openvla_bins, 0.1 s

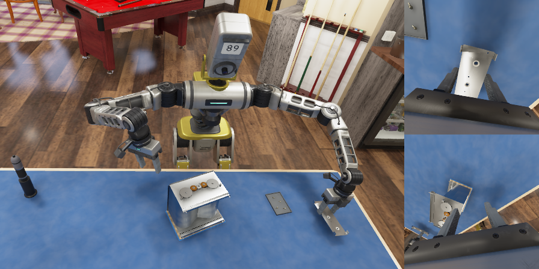R -183 113 967, 10 76 64, -88 -24 42, 58. L 539 331 1191, -21 79 57, 95 4 30, 60. Base. Camera 1759, 11 -77 -63

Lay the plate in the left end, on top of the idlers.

145 125 130 134 143 114 166 115 118 122 117 133 146 116 128 128 128
